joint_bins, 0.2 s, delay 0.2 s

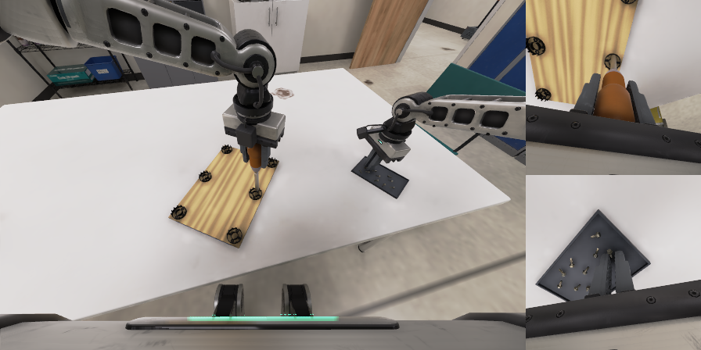R joints 91 52 -116 77 -83 66 -78, 499 -356 15, 0 0 -100, 98 20 0, 7. L joints 113 14 -113 99 -70 71 54, 402 17 148, -1 0 -100, -39 -92 0, 37. Torso joints 348. Base. Head 0 52. Camera 115 0 454, 62 0 -79, 0 -100 0

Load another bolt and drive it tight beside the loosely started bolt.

128 128 128 128 128 128 128 15 128 128 128 128 128 128 128 62 128 128 128 128 128 128
